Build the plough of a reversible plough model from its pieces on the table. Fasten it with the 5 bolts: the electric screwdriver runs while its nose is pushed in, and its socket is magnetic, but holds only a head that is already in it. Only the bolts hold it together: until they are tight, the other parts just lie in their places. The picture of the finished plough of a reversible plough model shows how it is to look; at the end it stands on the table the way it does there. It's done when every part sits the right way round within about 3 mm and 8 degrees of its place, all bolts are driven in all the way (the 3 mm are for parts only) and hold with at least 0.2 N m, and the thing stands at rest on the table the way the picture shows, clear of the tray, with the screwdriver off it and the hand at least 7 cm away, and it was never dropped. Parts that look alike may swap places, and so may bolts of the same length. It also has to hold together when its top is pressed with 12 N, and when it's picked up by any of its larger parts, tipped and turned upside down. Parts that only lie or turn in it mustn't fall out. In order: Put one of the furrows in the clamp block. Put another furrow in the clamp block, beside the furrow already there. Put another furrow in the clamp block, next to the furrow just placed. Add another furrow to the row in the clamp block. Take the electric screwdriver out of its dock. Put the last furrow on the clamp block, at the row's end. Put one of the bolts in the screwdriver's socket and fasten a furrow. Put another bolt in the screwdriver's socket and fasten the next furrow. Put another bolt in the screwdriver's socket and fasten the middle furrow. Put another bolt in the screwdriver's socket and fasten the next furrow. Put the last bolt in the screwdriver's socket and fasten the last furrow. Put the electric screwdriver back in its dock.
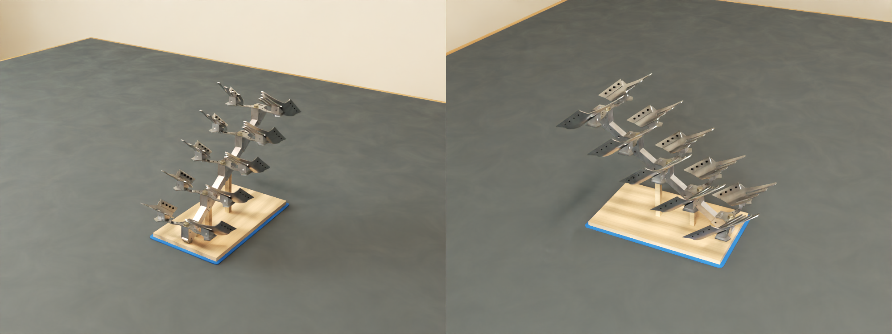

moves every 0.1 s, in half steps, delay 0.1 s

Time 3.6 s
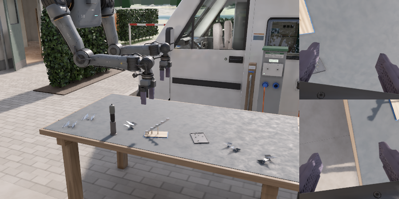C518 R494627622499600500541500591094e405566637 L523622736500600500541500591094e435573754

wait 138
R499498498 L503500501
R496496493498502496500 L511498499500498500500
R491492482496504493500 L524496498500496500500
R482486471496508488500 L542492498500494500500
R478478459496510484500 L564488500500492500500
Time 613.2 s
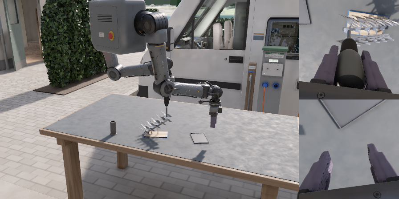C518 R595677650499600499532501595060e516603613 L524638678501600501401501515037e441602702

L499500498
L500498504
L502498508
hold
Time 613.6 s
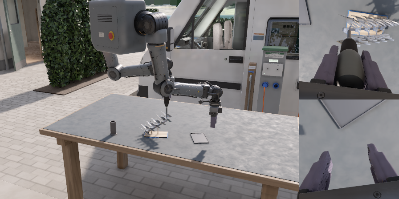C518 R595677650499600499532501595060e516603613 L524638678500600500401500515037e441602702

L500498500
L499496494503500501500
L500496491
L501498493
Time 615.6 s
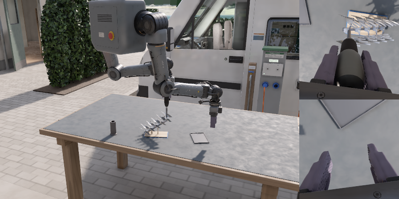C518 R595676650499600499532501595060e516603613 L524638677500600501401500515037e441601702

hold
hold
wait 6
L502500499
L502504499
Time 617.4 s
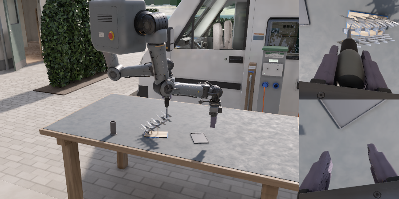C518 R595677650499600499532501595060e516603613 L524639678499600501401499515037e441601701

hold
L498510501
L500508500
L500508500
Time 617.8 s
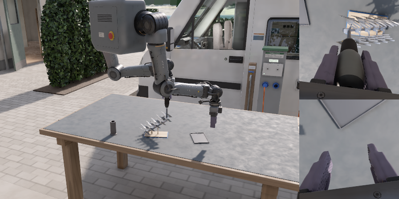C518 R595677650499600499532501595060e516603613 L524640678499600501401499515037e441602701

hold
hold
hold
L498508501
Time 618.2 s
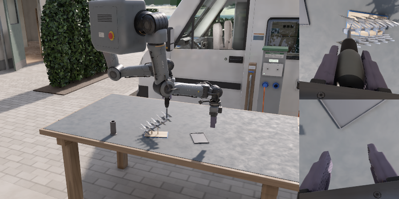C518 R595677650499600499532501595060e516603613 L524640678499600501401499515037e442602701

hold
L498508501
hold
hold
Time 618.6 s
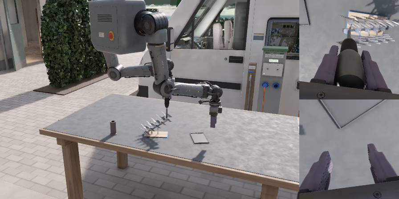C518 R595676650499600499532501595060e516603613 L524640678499600501401499515037e441602701

hold
hold
hold
hold
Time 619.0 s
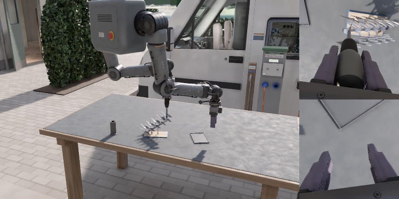C518 R595676650499600499532501595060e516603613 L524640678499600501401499515037e441602701

hold
hold
hold
hold
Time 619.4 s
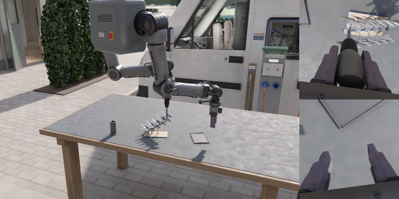C518 R595676650499600499532501595060e516603613 L524640678499600501401499514037e441602701

hold
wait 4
L498506501499498498500
L498502501499494498500
L498496501500490500500
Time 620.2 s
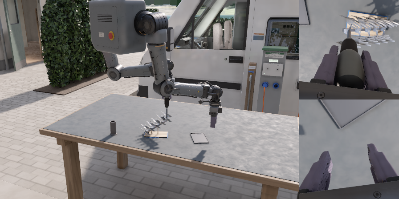C518 R595676650499600499532501595060e516603613 L524640678500600500401500513037e441602701

L500492500
L502490499
L502484499
L500484500
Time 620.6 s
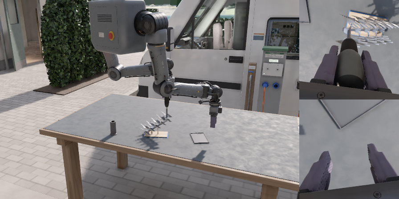C518 R595676650499600499532501595060e516603613 L524638678500600500400500510037e442601702

L500492500
hold
hold
hold
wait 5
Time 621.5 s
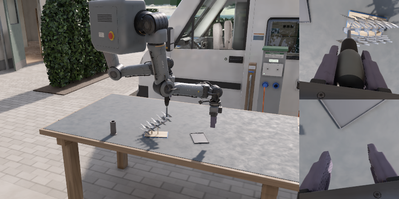C518 R595677650499600499532501595060e516603613 L524637678500600500400499510037e442601702

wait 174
L500492500
L500484500
L503476505501500497500
L507472510501498497500
L514476522500494496500
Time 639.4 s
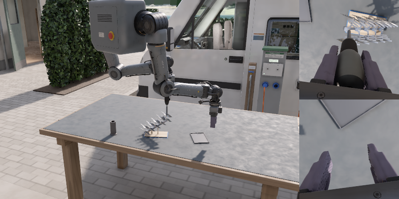C518 R595677650499600499532501595060e516603613 L525633678501600501400501509037e443601704

L523482538498490492500
L527492558498488488500
L531498579500484484500
L530504590502480483500
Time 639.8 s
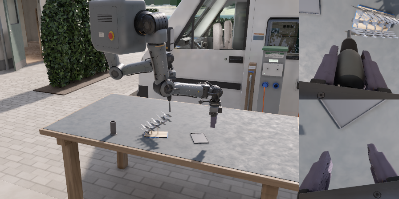C518 R595676650499600499532501595060e516603613 L529631686506600500400506503037e443601705

L527506597500478484500
L517512600501476486500
L509516602502474487500
L500520602502474492500
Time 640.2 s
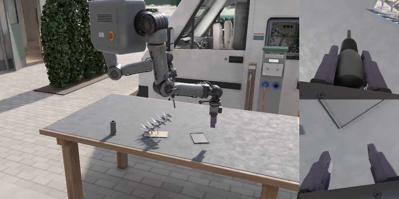C518 R595676650499600499532501595060e516603613 L534633710519598503403519484037e439602704

L493522601502474495500
L485524599500474500500
L479526597498474505500
L477524596496474509500
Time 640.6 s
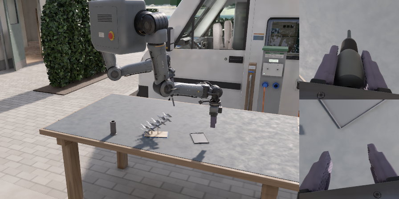C518 R595677650499600499532501595060e516603613 L532639732520598507409521465037e439602704

L471522595495474512500
L464518590494478514500
L457516584492480515500
L455512574493482513500
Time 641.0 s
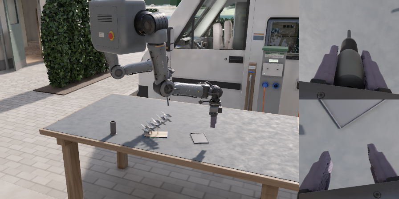C518 R595676650499600499532501595060e516603613 L524644752509599504415510448037e443600710

L460512560495486512500
L468508542496490509500
L478504527497492506500
L489500513
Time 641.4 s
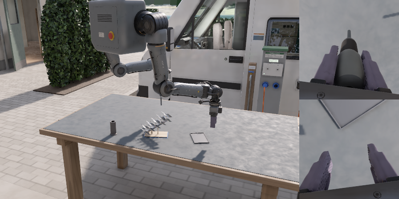C518 R595677650499600499532501595060e516603613 L516647764501600500420501440037e444598715

hold
hold
hold
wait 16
B498500499
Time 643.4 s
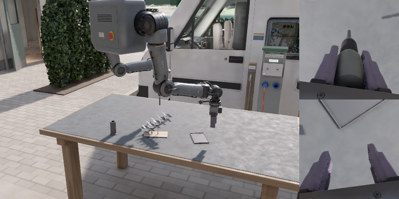C518 R595677650499600499532501595060e516603613 L515647765500600500421500439037e444598715

B492500497
B485501494
B477501491
B469501488
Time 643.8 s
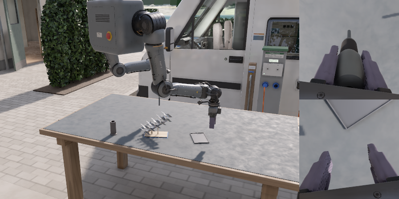C518 R592676645499600499533501594060e513603611 L514647761500600500420500440037e442598713

B462501485
B456502482
B451503480
B446503478
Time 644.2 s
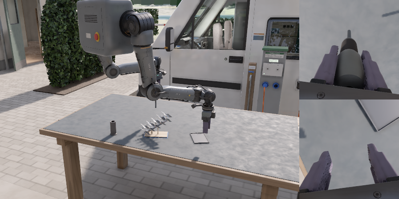C518 R579676627499600499538501593060e500603598 L506647747500600500417500444037e433598703

B441503476
B438503475
B435504474
B432504473
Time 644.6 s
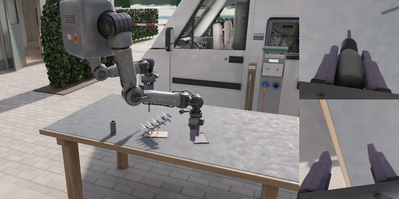C518 R556676601499600499545501589060e476603578 L493647726500600500413500451037e417598689

B430504472
B430504472
B431504472
B432504472
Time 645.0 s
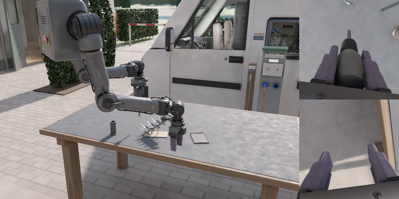C518 R524677570499600500553501585060e439603553 L473647701500600500409500459037e392598669

B433504473
B436504475
B440503476
B444503477
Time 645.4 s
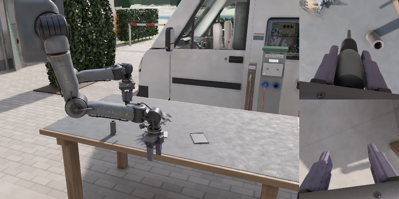C518 R496677548499600500560501580060e410603537 L455647682500600500406500467037e372598656

B449503479
B455502482
B461501485
B468501487
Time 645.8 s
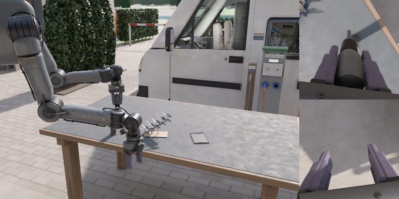C518 R476677534499600500564501577060e392603529 L443647670500600500404500472037e360598650

B475501489
B482501492
B489501496
hold
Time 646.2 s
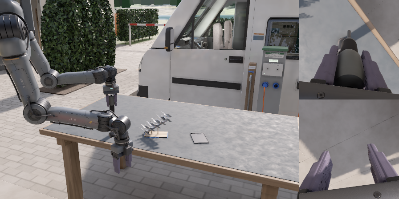C518 R465677526499600500566501575060e378603523 L436647663500600500403500474037e351598645

hold
hold
hold
hold
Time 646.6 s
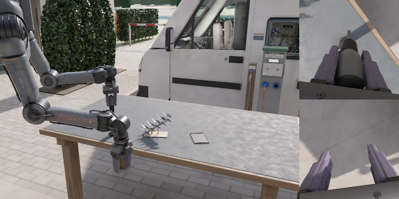C518 R466676527499600500566501575060e378603523 L436647664500600500403500474037e351598645

hold
hold
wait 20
L499496507500498500500
L499492514500496500500
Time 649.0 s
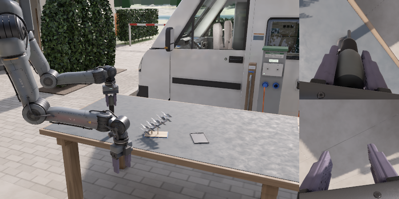C518 R465676526499600500566501575060e378603523 L436647664500600500403500474037e351598645

L495484530500494500500
L493478542500490500500
L495478555500488500500
L498480560500486500500
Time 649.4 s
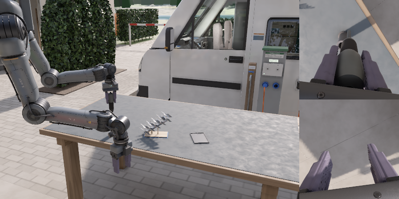C518 R465677526499600500566501575060e378603523 L435643673500600500406500467037e351598649

L500482555501488502500
L499486546501490502500
L498498530500492500500
L498510517
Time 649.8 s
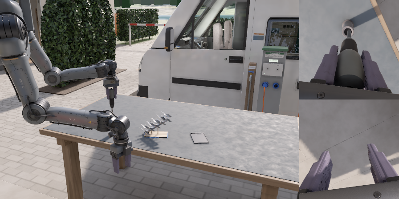C518 R465676527499600500566501575060e378603523 L434641683500600500409499460037e353596653

L499512507500498500500
L499508503
L500504500
hold
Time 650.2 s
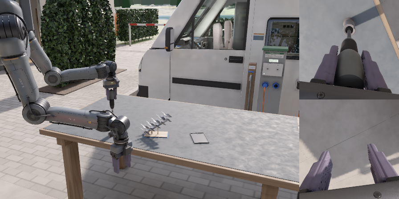C518 R465676526499600500566501575060e378603523 L434643684500600500409499459037e353596652

hold
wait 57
L501498502
L501502502
L498508501
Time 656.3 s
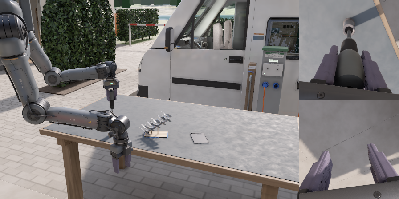C518 R465677526499600500566501575060e378603523 L434644684500600500409499459037e353596652

L496520502
L497532504
L499546503
L501554502
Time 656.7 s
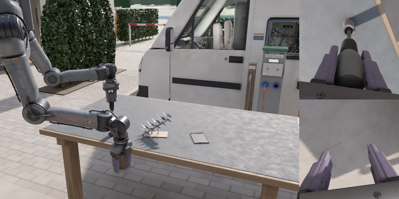C518 R465677526499600500566501575060e378603523 L433650684499600500409499459037e354597648

L500558500
L497554499502500499500
L500546500
L501538502
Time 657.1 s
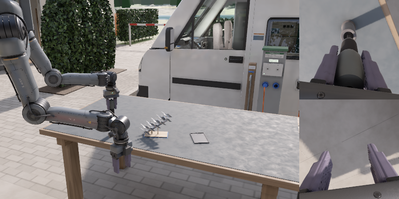C518 R465676526499600500566501575060e378603523 L433663684500600500409500459037e356596643

L503526501
L503516501
L500510500
L500504500
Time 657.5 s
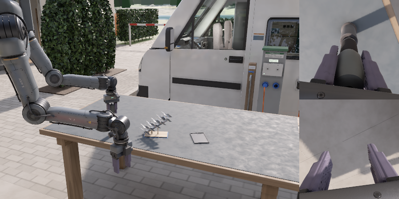C518 R465676526499600500566501575060e378603523 L434668684500600500409500459037e358596642

L498502501
L498502501500500500529
hold
hold
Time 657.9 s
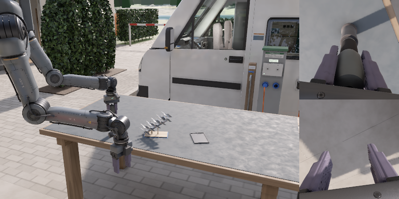C518 R465676526499600500566501575060e378603523 L434669684500600499409500459037e358596642

hold
L500502500
hold
L502498499
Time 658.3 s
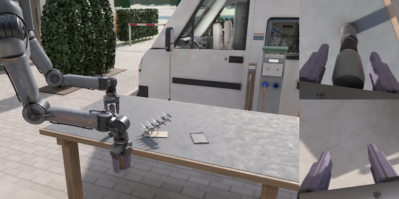C518 R465676527499600500566501575060e378603523 L434669684500600500409500459066e358596642

L500492500
L500482500
L500464500
L498448501
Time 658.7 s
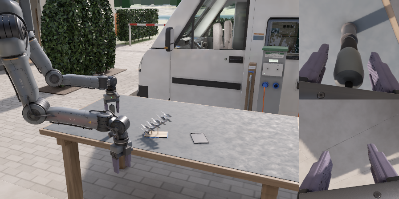C518 R465676526499600500566501575060e378603523 L434665683500600500409500459066e357596643

L501436502
L502432499
L504436498
L502446499
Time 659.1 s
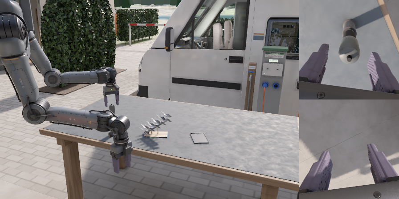C518 R465676527499600500566501575060e378603523 L434650684500600500409500459066e354597648

L502462499
L499476498
L499488498
hold
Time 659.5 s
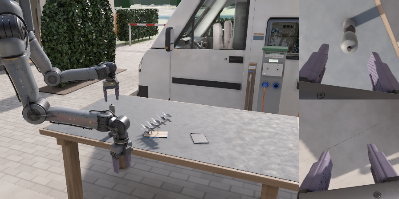C518 R465676526499600500566501575060e378603523 L434644683500600500409500459066e353596651

hold
hold
hold
hold
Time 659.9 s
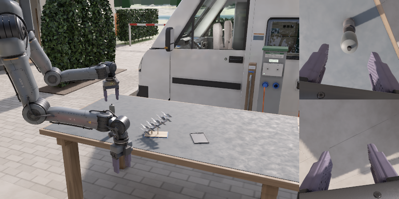C518 R465676527499600500566501575060e378603523 L434644683500600500409500459066e353596652

hold
hold
hold
hold
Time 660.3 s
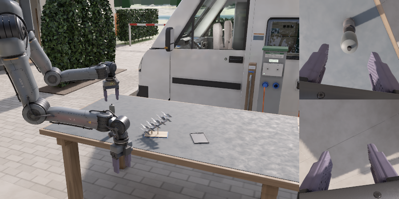C518 R465676526499600500566501575060e378603523 L434644683500600500409500459066e353596652

done
